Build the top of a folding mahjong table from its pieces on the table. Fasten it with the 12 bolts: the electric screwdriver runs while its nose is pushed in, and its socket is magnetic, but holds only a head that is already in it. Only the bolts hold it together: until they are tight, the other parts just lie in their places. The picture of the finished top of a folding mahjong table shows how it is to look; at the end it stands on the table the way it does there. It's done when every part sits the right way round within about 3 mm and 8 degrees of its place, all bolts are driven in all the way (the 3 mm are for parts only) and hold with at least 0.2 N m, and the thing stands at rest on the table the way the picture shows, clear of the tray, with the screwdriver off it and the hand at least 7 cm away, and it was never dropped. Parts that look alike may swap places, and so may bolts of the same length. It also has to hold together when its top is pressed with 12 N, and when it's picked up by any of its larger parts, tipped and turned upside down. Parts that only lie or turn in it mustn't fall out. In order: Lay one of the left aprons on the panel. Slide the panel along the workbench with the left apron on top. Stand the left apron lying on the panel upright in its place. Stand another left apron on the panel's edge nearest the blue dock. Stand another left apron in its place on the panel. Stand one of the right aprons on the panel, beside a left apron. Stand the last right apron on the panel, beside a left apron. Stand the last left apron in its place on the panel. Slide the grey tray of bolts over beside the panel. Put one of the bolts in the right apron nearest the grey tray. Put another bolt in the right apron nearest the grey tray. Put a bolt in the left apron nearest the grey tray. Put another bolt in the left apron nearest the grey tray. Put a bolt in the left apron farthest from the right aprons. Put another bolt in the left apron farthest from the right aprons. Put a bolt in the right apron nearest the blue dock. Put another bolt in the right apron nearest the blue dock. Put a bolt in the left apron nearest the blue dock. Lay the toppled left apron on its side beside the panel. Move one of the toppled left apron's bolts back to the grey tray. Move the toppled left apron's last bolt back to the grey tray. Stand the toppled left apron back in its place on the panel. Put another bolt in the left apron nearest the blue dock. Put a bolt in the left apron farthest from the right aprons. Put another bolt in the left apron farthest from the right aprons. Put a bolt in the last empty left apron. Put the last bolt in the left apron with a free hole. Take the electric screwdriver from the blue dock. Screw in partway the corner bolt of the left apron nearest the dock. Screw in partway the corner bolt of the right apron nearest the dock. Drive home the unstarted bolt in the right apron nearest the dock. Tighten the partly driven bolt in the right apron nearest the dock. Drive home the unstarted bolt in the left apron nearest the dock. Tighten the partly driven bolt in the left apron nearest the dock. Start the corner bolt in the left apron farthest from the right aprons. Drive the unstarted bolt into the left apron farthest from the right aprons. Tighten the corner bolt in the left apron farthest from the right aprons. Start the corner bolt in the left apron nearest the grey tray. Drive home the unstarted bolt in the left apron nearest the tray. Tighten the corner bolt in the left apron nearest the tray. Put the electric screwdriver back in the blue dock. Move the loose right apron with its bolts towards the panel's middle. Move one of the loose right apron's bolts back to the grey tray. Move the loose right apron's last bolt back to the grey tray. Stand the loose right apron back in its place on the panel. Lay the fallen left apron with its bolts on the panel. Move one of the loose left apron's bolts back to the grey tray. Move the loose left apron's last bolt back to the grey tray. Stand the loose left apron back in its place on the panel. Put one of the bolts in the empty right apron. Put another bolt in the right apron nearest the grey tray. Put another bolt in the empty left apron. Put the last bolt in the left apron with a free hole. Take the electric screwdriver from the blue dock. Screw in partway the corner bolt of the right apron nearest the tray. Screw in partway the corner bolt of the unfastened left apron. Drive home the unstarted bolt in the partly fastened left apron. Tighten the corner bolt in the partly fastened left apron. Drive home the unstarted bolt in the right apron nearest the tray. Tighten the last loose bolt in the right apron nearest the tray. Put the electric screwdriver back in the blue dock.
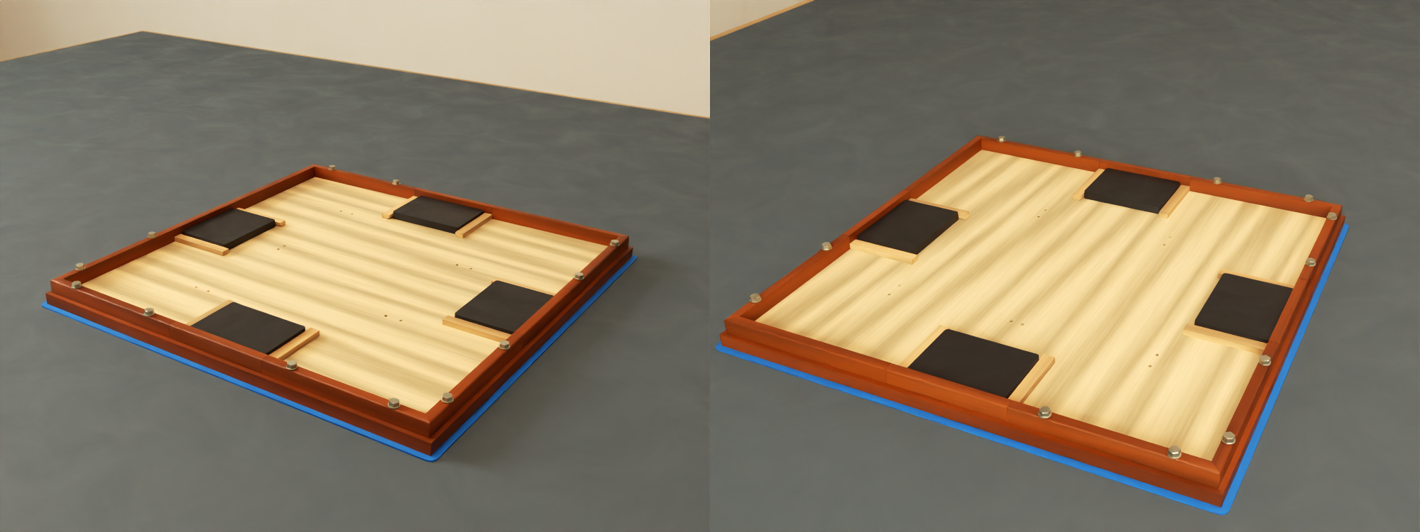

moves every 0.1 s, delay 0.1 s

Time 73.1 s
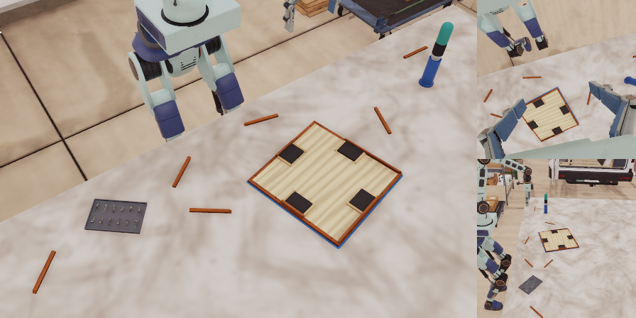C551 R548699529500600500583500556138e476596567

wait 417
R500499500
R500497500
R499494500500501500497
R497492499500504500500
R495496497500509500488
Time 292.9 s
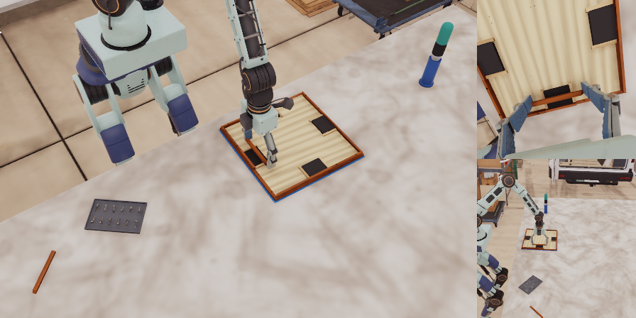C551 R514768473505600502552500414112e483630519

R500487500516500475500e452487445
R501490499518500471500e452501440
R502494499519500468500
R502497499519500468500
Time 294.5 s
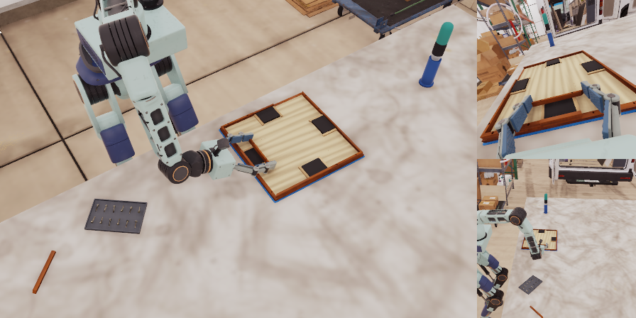C551 R514769473581534548551500414112e439662461

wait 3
R500500500500500500514
R500500500500500500510
hold
hold
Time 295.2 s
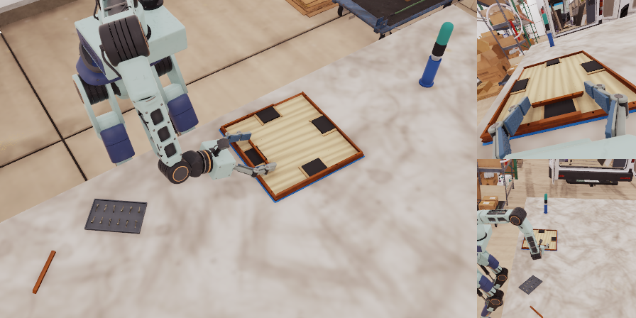C551 R514769473581534548551500414122e439662461

hold
R500497500
R500493499
R499488497499498501500
R498484493497494504490
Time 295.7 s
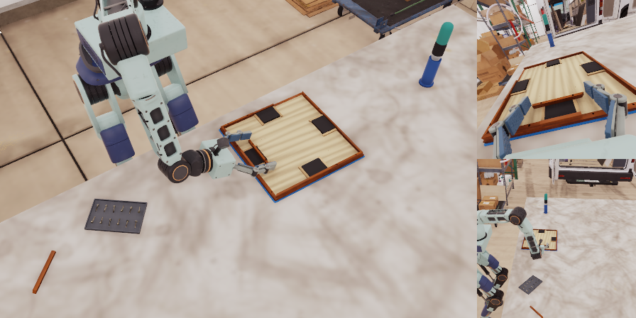C551 R514768473581534548551500414122e438661461

R497482486495488508500
R496483480492482511478
R495488476488476513500
R495491476485473514485
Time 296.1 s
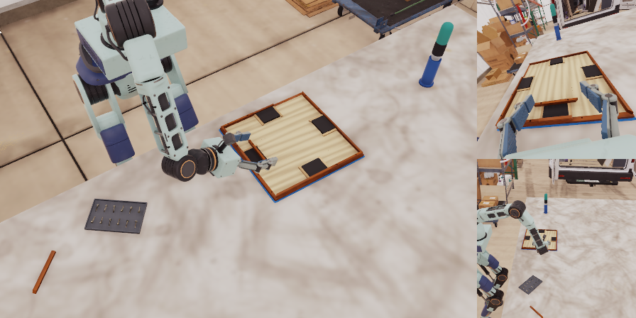C551 R513760466564549559568499427099e448651468

R495494479482471514500
R496496484480471512486
R498498490479471510500
R499499496479471507487
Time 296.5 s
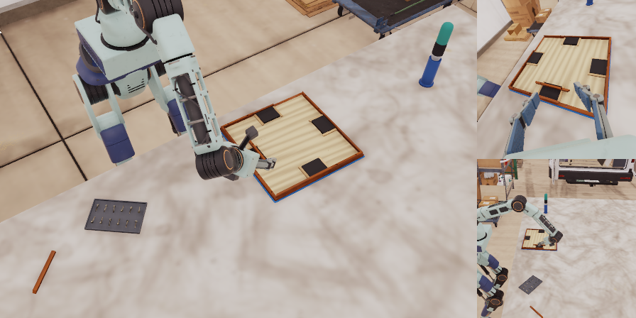C551 R511757457526575561593499462076e462649476

R500500503478471505500
R501500508477472503486
R503501514477472500500
R504503519478471498487
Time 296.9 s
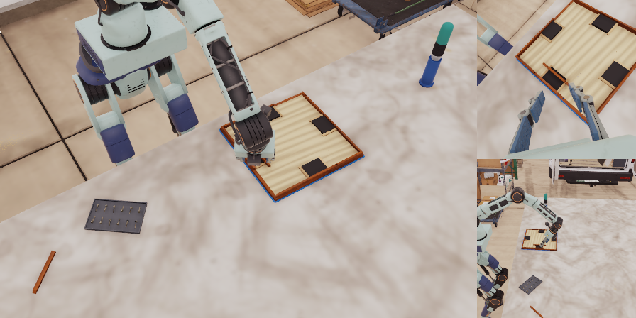C551 R511757459499593538600499504051e470637491

R505506523479472496500
R506508526481475495494
R505510524485480495500
R504511517490486496500
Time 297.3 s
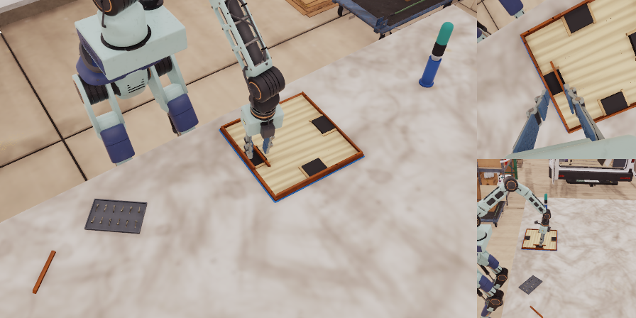C551 R513760469497600507590500543035e472625507

R502509509495493497500
R501506503498497499500
R501503500
hold
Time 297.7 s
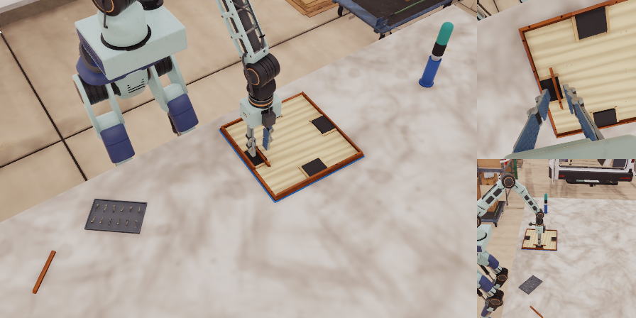C551 R514764473500600500586500552035e473624510

hold
hold
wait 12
R500501500500500500491
R500502500
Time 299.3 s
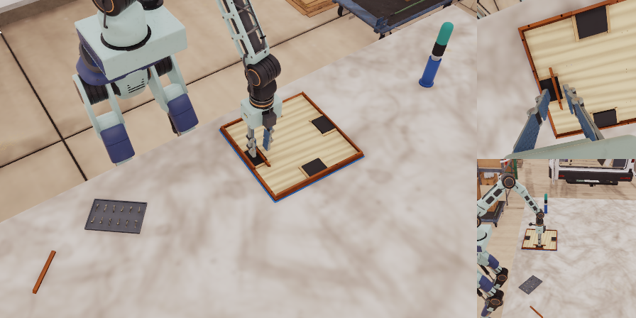C551 R514764473500600500585500552035e473625509

R500504500500501500481
R500506500
R500507500500500500497
R500506500
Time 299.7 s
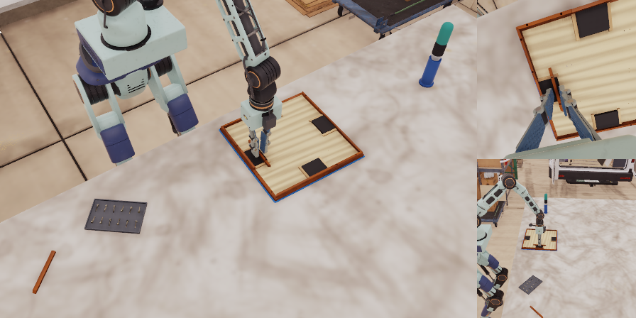C551 R514766473500600500586500551013e474626509

R499503500
R500501500
hold
hold
hold
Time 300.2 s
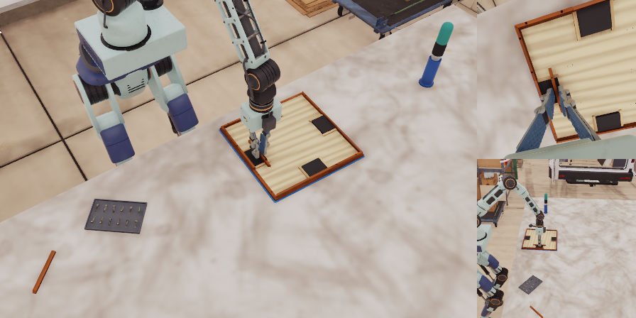C551 R514767473500600500586500551012e475627508

R499500500500500500488
hold
R500500500
hold
hold
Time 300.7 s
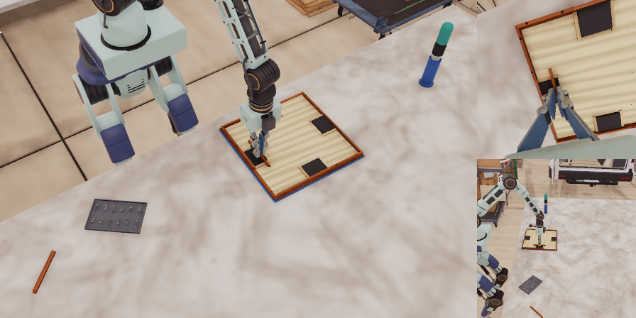C551 R514767473500600500586500551005e475627508

hold
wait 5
R500498500
R500496500
R501491502500499500500
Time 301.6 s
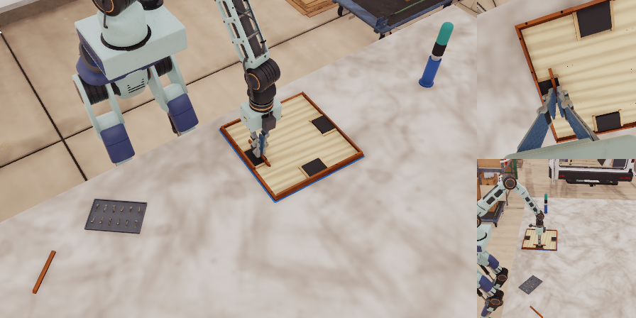C551 R514767473500600500586500551005e474626509

R502486505500496500500
R506483514500490500500
R510483523500483500500
R514486533500475500500
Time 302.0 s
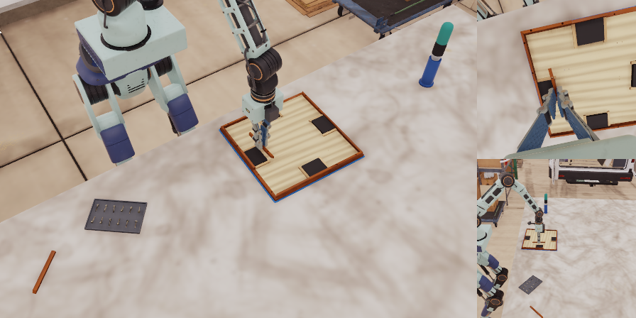C551 R516760478500600500577500564005e472622513

R517489540500469500500
R518493545500466501500
R519496547501465501500
R519499546501464500500
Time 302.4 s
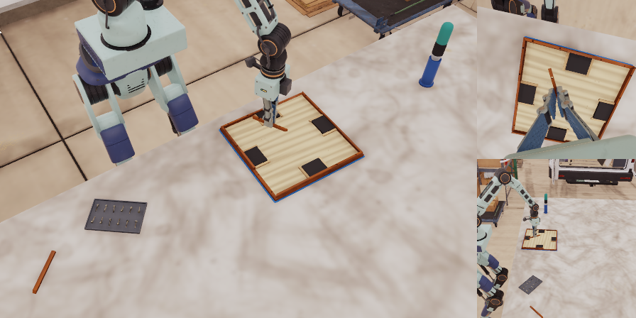C551 R523756495500600499544501590005e471619518

R520500545501464500500
R520502546500465500500
R520504545500465500500
R518508543501467499500
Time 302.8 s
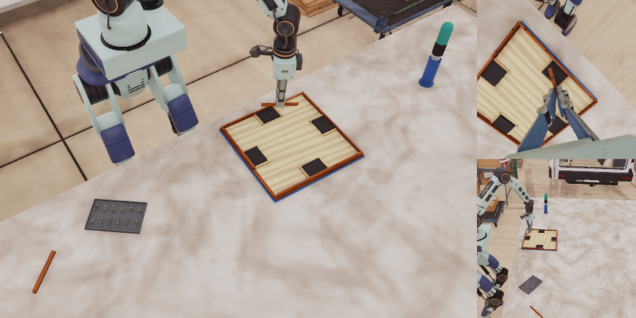C551 R531757515499600500491500600005e474619523

R517512540501470499500
R513515531500477499500
R509515521500485500500
R505513511501492500500
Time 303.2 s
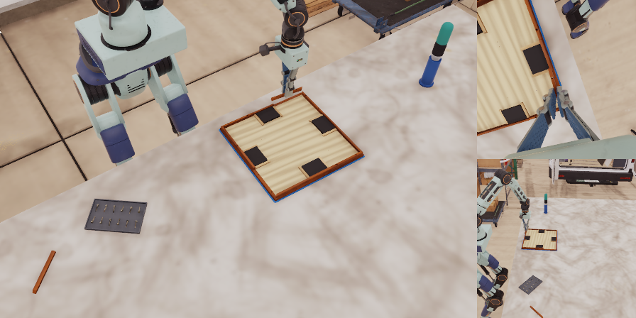C551 R537762530500600500453500588005e480624527

R502509503
R500504500
R499501500
hold
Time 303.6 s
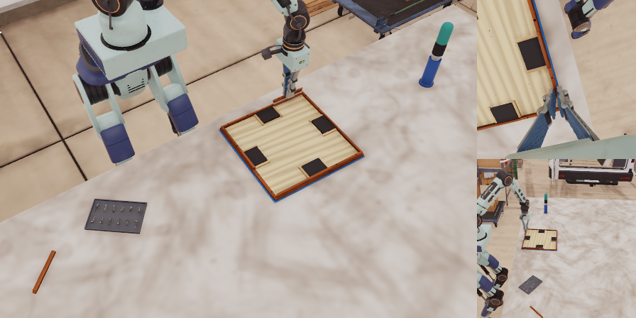C551 R538765532500600501449499586005e483627527

hold
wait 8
R501502500
R501505500
R501507500
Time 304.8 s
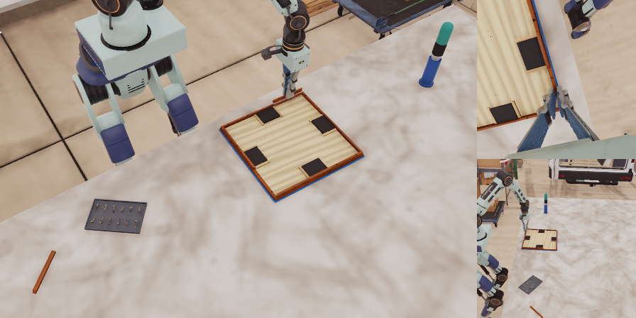C551 R538766532500600501449499586005e483628527

R501507499
R501504498
R501502498
R500501498
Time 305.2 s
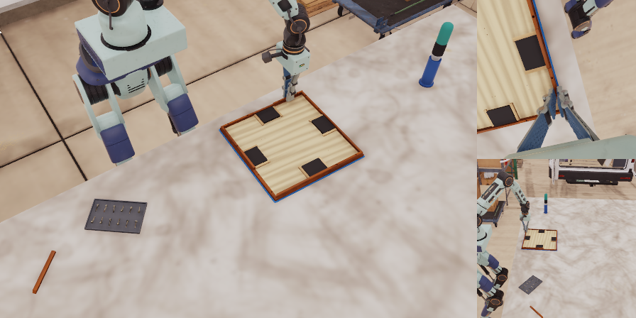C551 R538769531500600501449499586005e485629527

R500501499
hold
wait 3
R500500500500499500514
R500500500500499500507
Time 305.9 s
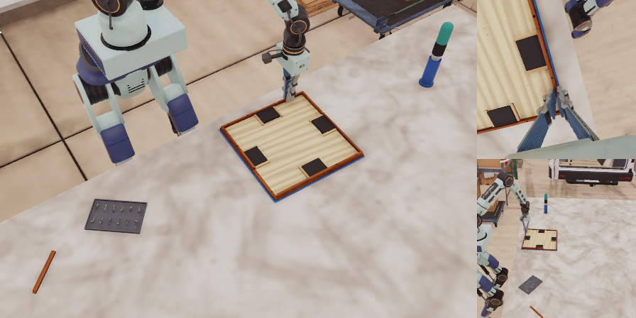C551 R538769531500600501449499586005e485629527

hold
hold
hold
hold
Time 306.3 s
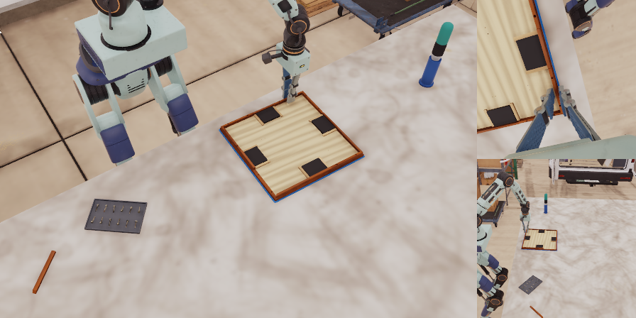C551 R538769531500600501448499586013e485629527

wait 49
R500497500
R499493499500501500500
R496487497500502500500
R491483492500504500504
R482482484500507500500
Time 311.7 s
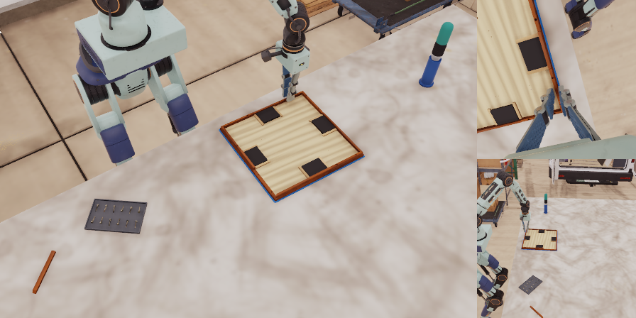C551 R537765530500600501450499587013e481625527

R473484476500511500500
R466487469500514500500
R463489466500515500500
R462491464500515501500
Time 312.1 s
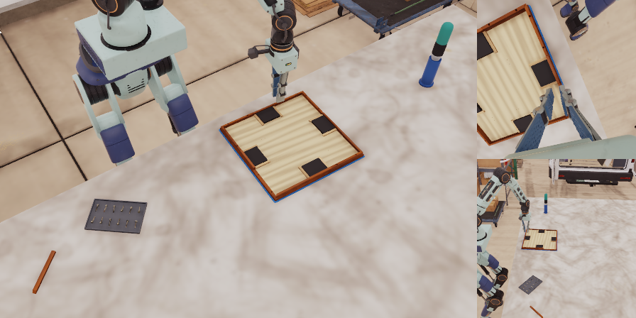C551 R525758519501600500466500594017e471616522

R462493465500516501500
R462495464500516501500
R461495464500516501504
R461496464500516501500
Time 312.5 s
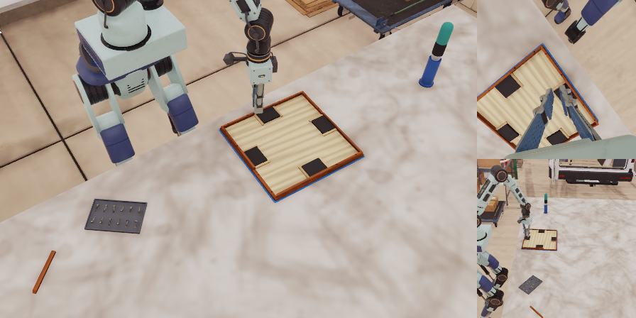C551 R509755503500600500489500599017e461611517

R461497465500516500500
R461497464500516500500
R460497464500516501500
R461497463499516501500
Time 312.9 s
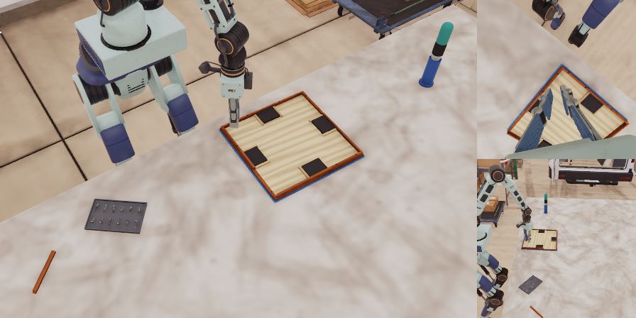C551 R494754490501600501510499599021e453609512

R461498464500516501500
R461498464500516501500
R461498463500516500505
R461499464499516500500
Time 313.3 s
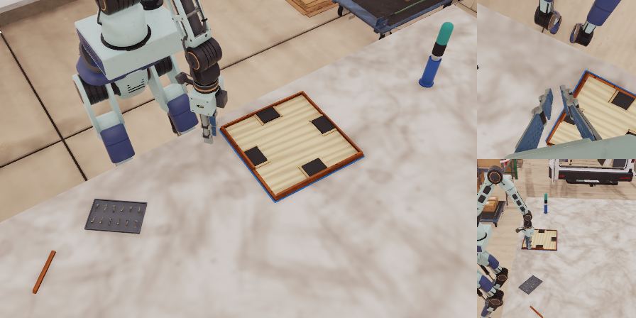C551 R477753474500600501534499594021e445608507

R461500464499516501500e488503488
R461500465500516501500
R461501465500516500500
R460502464500516500500
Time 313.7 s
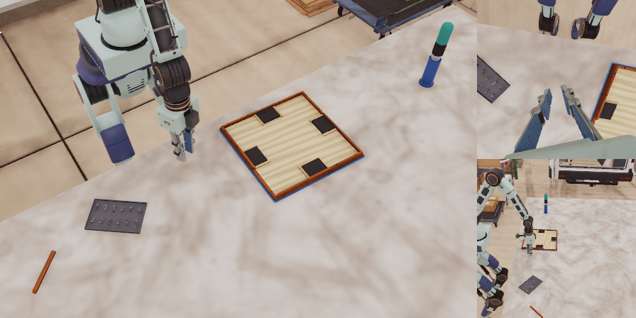C551 R460753458500600501556499583026e438609501

R461502464500515501500
R461502464499516501500
R461502464499516500504
R461502464499516500500
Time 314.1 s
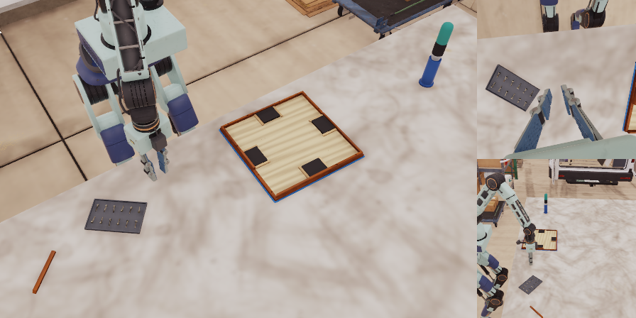C551 R443753442500600501574499567026e432613493

R461502464500516501500
R462502464499516501500
R461503463499516500500
R461503464499516500500
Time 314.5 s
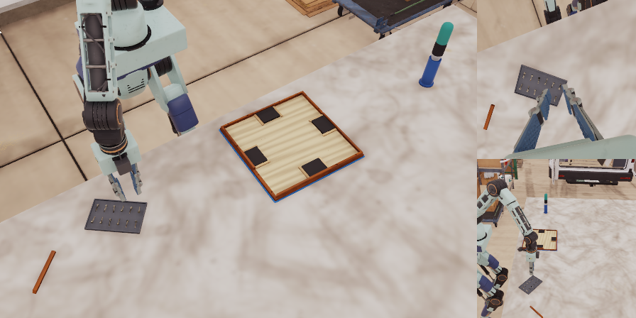C551 R425754424500600501589500545030e424620482

R460503465500516500500
R461504464500516500500
R461505464499516500505
R461506464499516501500
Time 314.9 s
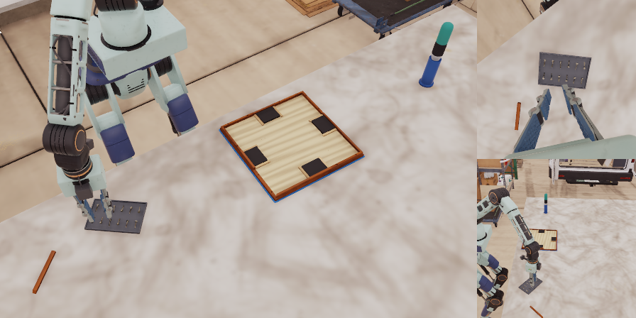C551 R409756410501600501597499525030e419628475

R460507464499515501500
R461509464499515500500
R463511466499515500500
R466513469499514501500
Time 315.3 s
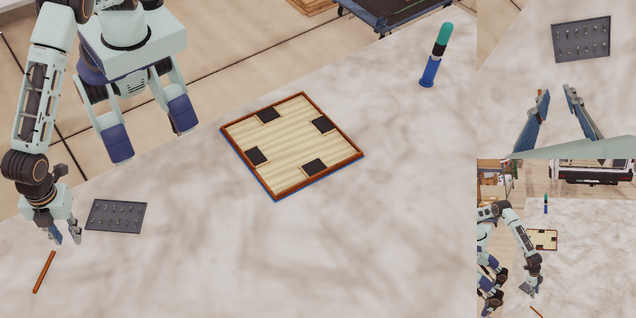C551 R391759392501600501600499499035e409646463

R472515473499512500503
R480517481499508500500
R488517489498505501500
R496512495498502501496
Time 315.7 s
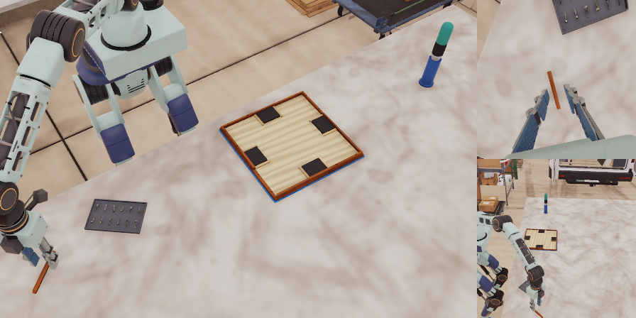C551 R380765383501600501599500484038e404659459

R499507498
hold
R501501500500500500500
R501500500
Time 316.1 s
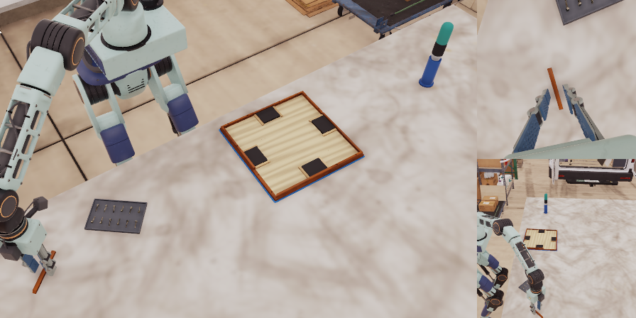C551 R379769382500600500598500482034e403663458

hold
hold
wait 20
R500500500500500500495
R499501500
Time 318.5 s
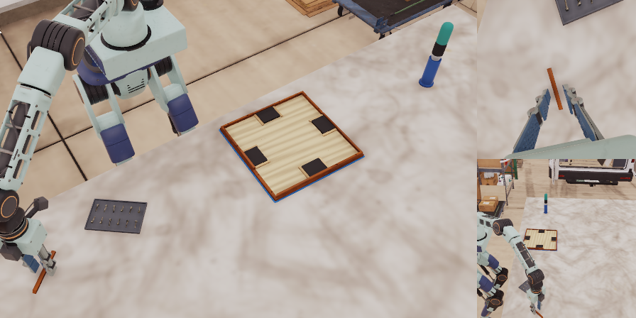C551 R379769382500600500598500482034e403663458

R498503500500500500489
R498505500
R499505500
R499504500
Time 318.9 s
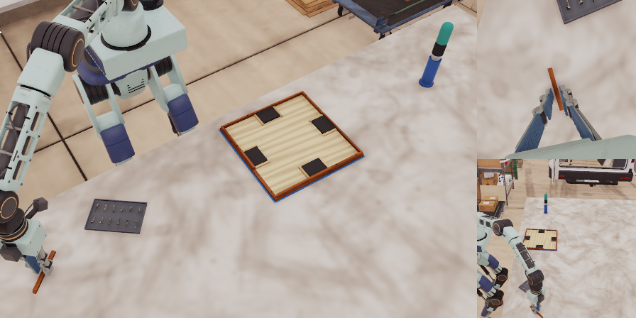C551 R379770382500600500598500482019e403664458

R499503500
hold
R500500499500500500503
hold
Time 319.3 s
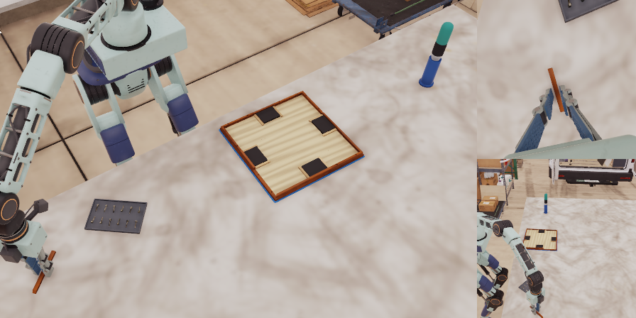C551 R379771382500600500598500482019e403664458

R500500500500500500497
hold
hold
hold
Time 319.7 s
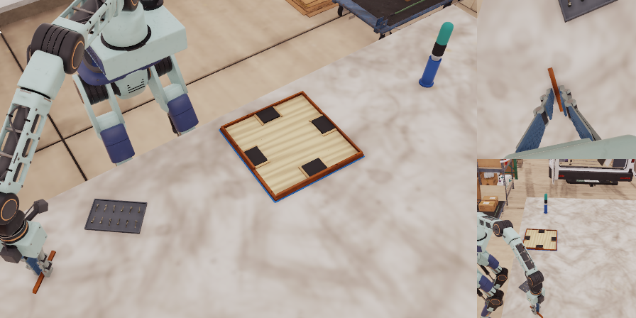C551 R379771382500600500598500482017e403665458

hold
hold
R500500500500500500484
hold
hold
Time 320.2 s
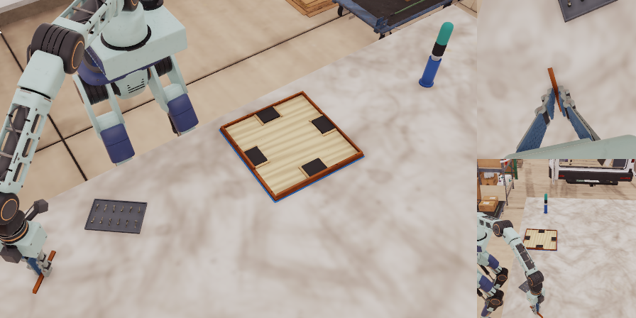C551 R379771382500600500598500482009e403665458

hold
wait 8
R500498500
R500495500
R502489501500499500500
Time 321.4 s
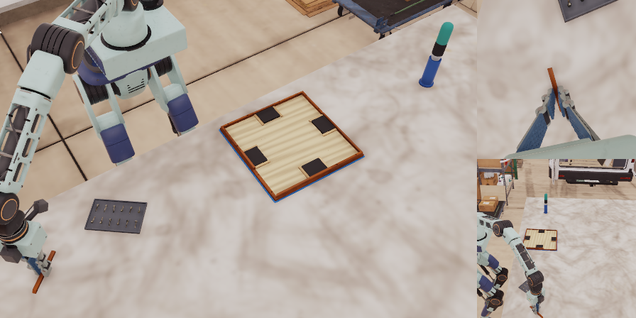C551 R379771382500600500598500482009e403664458

R505484503500498500500
R513481509500495500500
R523481515500492500500e519467508
R534484521501489500500
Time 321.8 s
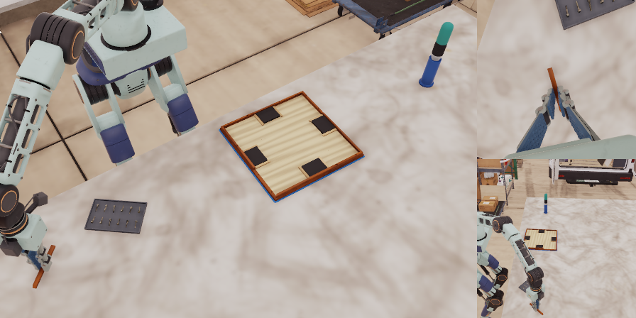C551 R382764384500600499599500488009e407653461

R540488527501488500500
R543492530501488500500
R545494530501490500500
R546497529501491500500
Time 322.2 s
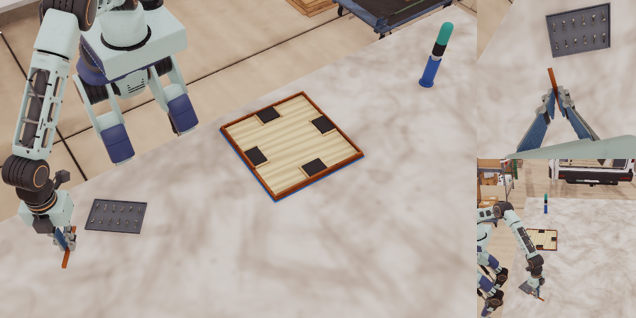C551 R400759396500600499600500505009e418637468

R545497528501492500500
R545497529501492500500
R545498530501492500500
R544499530501493500500
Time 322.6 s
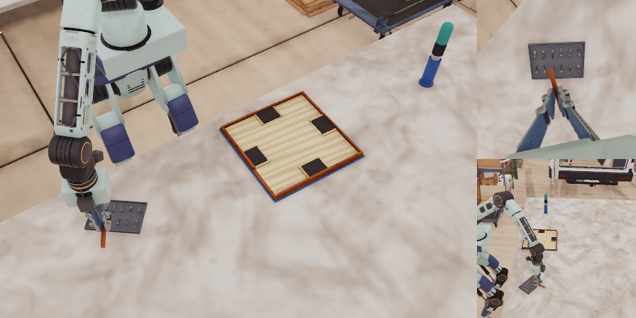C551 R417758407500600500599500516009e425630473

R545499530501494499500
R545499529501494499500
R544500529500494500500
R543500529500495500500
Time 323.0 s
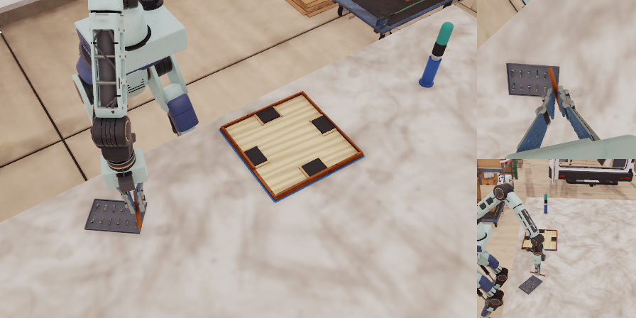C551 R439758422500600500596500527009e436622483

R544500529501495500500
R544500529501494500500
R546501529500494500500
R545500529500495499500
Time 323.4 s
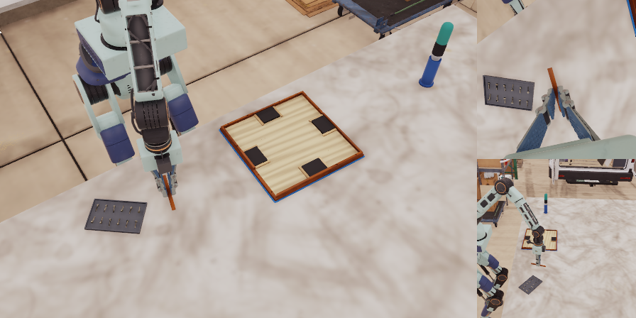C551 R455758433500600500594500534009e443620488

R544500530501495499500
R544501530501495500500
R545502531500496500500
R546502531500496500500
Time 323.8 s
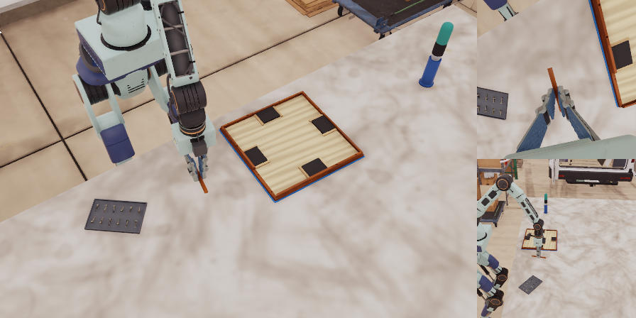C551 R477758448500600500591500541009e455618497

R544502530500495499500
R544503529500495499500
R544504529500496500500
R542506528501497500500
